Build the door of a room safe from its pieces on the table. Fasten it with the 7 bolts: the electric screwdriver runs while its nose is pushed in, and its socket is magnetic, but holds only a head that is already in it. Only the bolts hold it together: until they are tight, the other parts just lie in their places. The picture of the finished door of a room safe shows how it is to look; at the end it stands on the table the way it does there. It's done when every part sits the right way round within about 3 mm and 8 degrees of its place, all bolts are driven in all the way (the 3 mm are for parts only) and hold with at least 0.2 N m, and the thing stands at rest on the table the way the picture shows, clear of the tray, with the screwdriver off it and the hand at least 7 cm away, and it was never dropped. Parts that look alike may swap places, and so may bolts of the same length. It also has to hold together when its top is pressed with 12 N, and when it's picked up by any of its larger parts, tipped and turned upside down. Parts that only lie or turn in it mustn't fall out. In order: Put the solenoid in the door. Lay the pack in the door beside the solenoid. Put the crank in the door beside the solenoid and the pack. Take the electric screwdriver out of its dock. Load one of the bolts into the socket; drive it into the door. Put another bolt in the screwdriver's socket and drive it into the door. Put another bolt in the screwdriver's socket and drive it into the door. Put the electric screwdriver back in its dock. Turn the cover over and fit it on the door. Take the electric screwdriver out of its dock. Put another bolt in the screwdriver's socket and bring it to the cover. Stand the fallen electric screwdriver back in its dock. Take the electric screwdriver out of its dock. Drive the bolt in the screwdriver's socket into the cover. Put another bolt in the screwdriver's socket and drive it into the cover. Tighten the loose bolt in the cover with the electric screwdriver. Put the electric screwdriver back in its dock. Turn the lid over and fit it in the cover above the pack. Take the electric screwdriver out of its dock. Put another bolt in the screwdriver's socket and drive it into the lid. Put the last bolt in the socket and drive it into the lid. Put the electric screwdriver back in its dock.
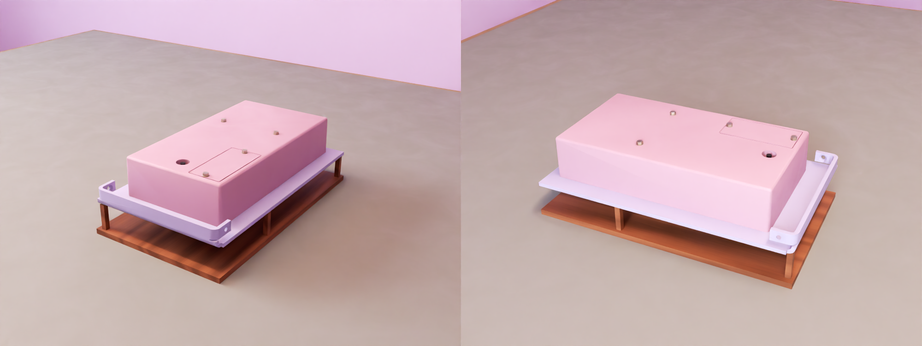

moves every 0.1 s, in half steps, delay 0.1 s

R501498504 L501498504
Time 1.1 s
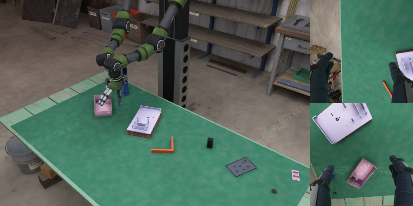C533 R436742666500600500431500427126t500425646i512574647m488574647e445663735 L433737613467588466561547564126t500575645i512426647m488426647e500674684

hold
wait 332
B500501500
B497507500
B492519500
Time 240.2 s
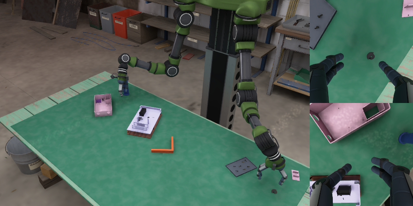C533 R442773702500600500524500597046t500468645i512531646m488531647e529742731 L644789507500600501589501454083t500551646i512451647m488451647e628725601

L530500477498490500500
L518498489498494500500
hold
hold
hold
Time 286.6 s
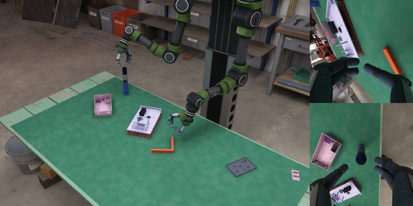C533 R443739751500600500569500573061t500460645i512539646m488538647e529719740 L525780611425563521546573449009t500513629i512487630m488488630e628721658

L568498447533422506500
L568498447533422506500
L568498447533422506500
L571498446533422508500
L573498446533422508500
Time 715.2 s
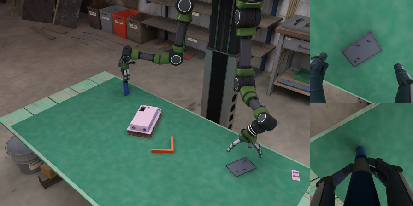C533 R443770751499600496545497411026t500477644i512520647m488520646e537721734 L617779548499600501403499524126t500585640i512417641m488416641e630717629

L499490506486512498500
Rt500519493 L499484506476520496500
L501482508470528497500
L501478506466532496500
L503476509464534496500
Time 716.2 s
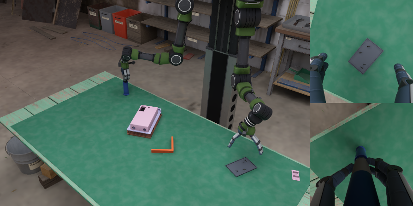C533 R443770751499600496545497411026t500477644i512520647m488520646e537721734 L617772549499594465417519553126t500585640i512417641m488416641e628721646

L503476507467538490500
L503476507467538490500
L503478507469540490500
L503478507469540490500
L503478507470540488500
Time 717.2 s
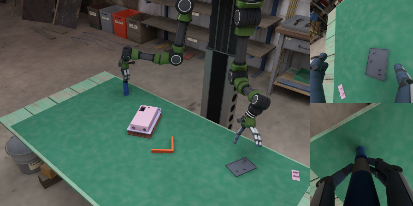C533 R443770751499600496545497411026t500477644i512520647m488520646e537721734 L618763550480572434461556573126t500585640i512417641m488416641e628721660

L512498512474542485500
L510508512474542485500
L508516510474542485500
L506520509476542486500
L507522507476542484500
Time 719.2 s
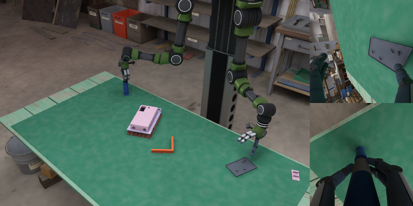C533 R443770751499600496545497411026t500477644i512520647m488520646e537721734 L621777554433560455561578514126t500585640i512417641m488416641e627721660

L504520501488544478500
L502520502488544476500
L502518500488544476500
L502520500490544476500
L502520500490544476500
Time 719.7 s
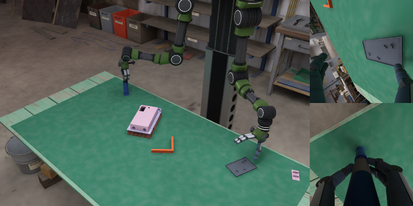C533 R443770751499600496545497411026t500477644i512520647m488520646e537721734 L621781554432567469572569490126t500585640i512417641m488416641e628721656

L502520502490544476500
L502518500490544474500
L502518500490544474500
Rt500518494 L500518500492542474500
L500518502492542474500
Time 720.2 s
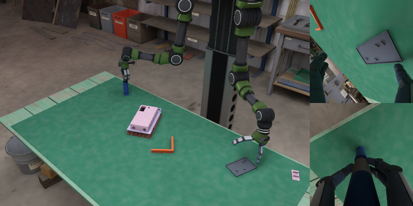C533 R443770751499600496545497411026t500476644i512520647m488520646e537721734 L621786554438577486575553461126t500585640i512417641m488416641e628721653

L500518502493542472500
L498518502493544472500
L498518500495544473500
L498518500495544473500
L500518500495542471500
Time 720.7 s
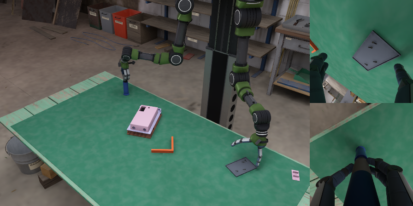C533 R443770751499600496545497411026t500476644i512520647m488520646e537721734 L621789554449586498570539440126t500585640i512417641m488416641e628721651

L500518502495542471500
L500518502495542471500
L498518502497540471500
L498518502497538473500
L498514500498534475500
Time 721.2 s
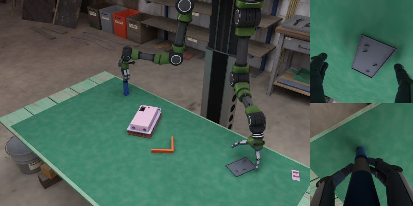C533 R443770751499600496545497411026t500476644i512520647m488520646e537721734 L621794555468595507556525421126t500585640i512417641m488416641e628721649

L500512500498528479500
L500508500499522486500
L502506502500514490500
hold
L502500502498504498500
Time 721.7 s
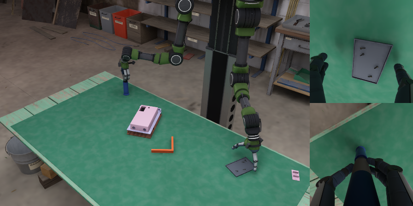C533 R443770751499600496545497411026t500476644i512520647m488520646e537721734 L621796554481598511545518412126t500585640i512417641m488416641e627721649

hold
hold
L502498500500500500500
hold
hold
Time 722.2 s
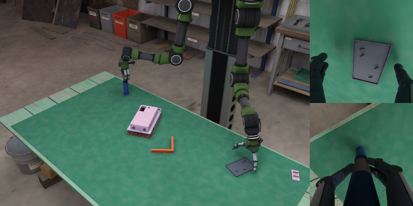C533 R443770751499600496545497411026t500476644i512520647m488520646e537721734 L621796554482598511544518412126t500585640i512417641m488416641e627721649

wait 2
Ri500479491 L500498502
hold
Lt500498501i500501501m500501501
Lt500495503i500505503m500505503
Lt500492505i500508505m500508505
Lt500492505i500508505m500508505
hold
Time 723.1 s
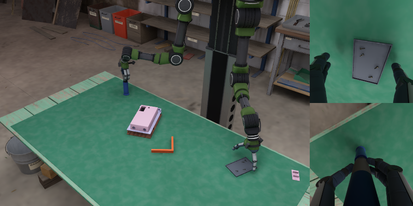C533 R443770751499600496545497411026t500476644i512520646m488520646e537721734 L621796554482598511544518412126t500578644i512423645m488423645e627721649

Li500503501m500503501
hold
hold
hold
hold
hold
hold
hold
hold
hold
hold
hold
hold
Rm500483494
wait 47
Ri500478491
hold
Lt500499500i500501500m500501500
L497506504t500491500i500510500m500510500
L495518507t500488500i500512500m500512500
L492520509t500489500i500511500m500511500
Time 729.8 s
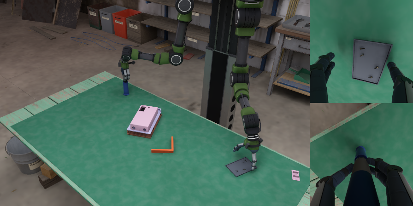C533 R443770751499600496545497411026t500476644i512520646m488520646e537721734 L621797555482598511544518412115t500567646i512435647m488435647e627721649

L495516507t500490500i500511500m500511500
Lt500490500i500511500m500512500
Lt500489500i500511500m500511500
Lt500490499i500511499m500511499
Lt500490498i500512495m500512494
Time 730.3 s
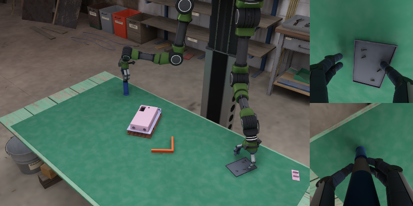C533 R443770751499600496545497411026t500476644i512520646m488520646e537721734 L620799555482598511544518412083t500551646i512451647m488452647e627721649

L500506502500502500500t500489493i500512490m500512490
L497522504t500487487i500513485m500513485
L497532506t500487486i500511489m500511489
L499536506t500488490i500510494m500510494
L499530504t500489496i500510499m500510499
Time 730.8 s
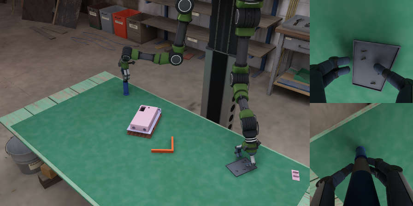C533 R443770751499600496545497411026t500476644i512520646m488520646e537721734 L620803556482598511543518412043t500532631i512471631m488472631e627721648

L502524502t500491499i500513500m500512500
L502516502t500488500i500512500m500512500
Lt500489501i500506500m500505500
Lt500496501i500505499m500505500
Lt500497502
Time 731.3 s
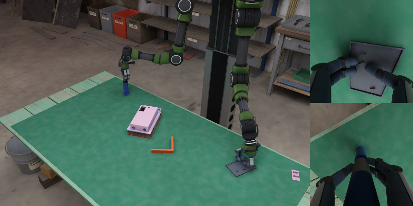C533 R443770751499600496545497411026t500476644i512520646m488520646e537721734 L620805555482598510543517411012t500514628i512485631m488485631e627721647

Lt500500501i500504499m500503499
Lt500496499i500505498m500505498
Lt500495497i500506497m500506497
Lt500502503i500499501m500500501
hold
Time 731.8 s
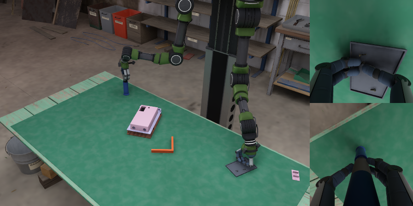C533 R443770751499600496545497411026t500476644i512520646m488520646e537721734 L620806556482598511543518412002t500509626i512491629m488490629e627721647

Lt500506506
Lt500507505
Lt500507505m500499500
Lt500508505
Lt500509505
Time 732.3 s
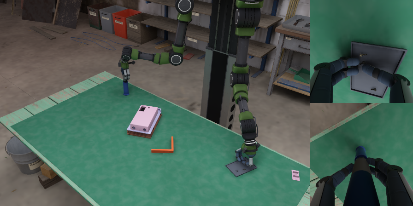C533 R443770751499600496545497411026t500476644i512520646m488520646e537721734 L620806556482598511543517412005t500510628i512488631m488488631e627721647

hold
Lt500510506
Lt500510506
Lt500511506
hold
Lt500511506
Lt500511506
Lt500511506
hold
Lt500511506
Lt500512506
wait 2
L502506500
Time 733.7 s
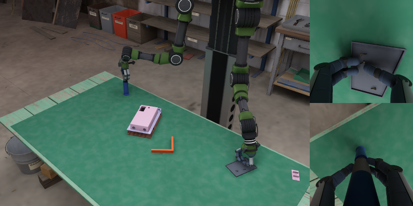C533 R443770751499600496545497411026t500477644i512520646m488520646e537721734 L620805556482598510543517412009t500514629i512488631m488487631e627721648

Lt500504505i500504500m500504500
L502504500t500497502i500505500m500505500
Lt500496501i500505500m500505500
L500504502502502502500t500495500i500505500m500505500
L499504504t500495500i500504500m500504500
Lt500498499i500502499m500502499
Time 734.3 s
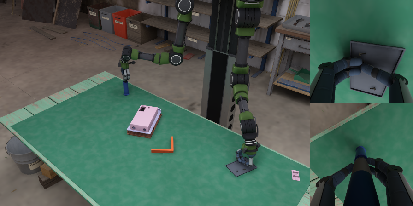C533 R443770751499600496545497411026t500476644i512520646m488520646e537721734 L620806556482598511542518411000t500506629i512495631m488495631e627721647

Lt500495497i500505497m500505497
Lt500491494i500508495m500508495
Lt500491494i500509495m500508495
Lt500494496i500505497m500506497
Lt500497498i500504498m500504498
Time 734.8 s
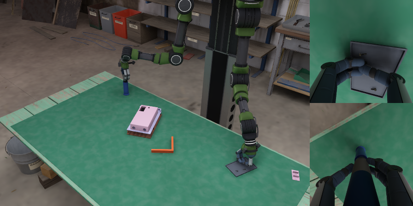C533 R443770751499600496545497411026t500476644i512520646m488520646e537721734 L620806556482598511542518411000t500503627i512498629m488498629e627721647

L502498502t500496498
L502496502
L502494502
L500492500i500504498
L500492500t500495497m500505498
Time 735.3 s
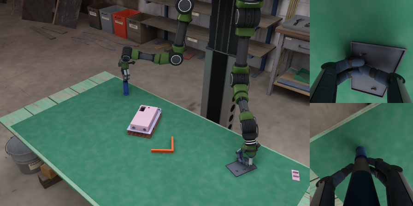C533 R443770751499600496545497411026t500476644i512520646m488520646e537721734 L620805556482598511542518411000t500503627i512498629m488497629e627721648

L500492502
L502494502
Lt500496498m500504498
hold
Li500503498
Lm500503498
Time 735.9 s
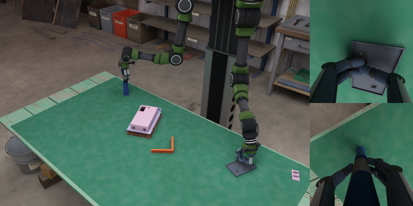C533 R443770751499600496545497411026t500476644i512520646m488520646e537721734 L620804556482598511542518411000t500503628i512498630m488497630e627721648

Lt500497498
hold
hold
Lt500496498
hold
hold
Lt500497498
Li500502498m500503498
hold
Li500503498
Lt500496498m500504498
hold
hold
Lt500497498m500503498
Ri500478490 Lt500498499i500502499
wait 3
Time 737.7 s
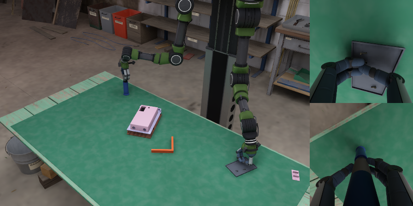C533 R443770751499600496545497411026t500476644i512520646m488520646e537721734 L620804556482598511542518411000t500503628i512497630m488497630e627721648

hold
R499496504
R499478504 L500490502500496502500t500497498i500503498
R499452504 L500480502501492506500
R499416504 L498476502502486511500
R503386505m500484494 L498480500503482517500
R504368501500498500500 L498486500505478519500
R507360495i500479491 L498488500506476521500
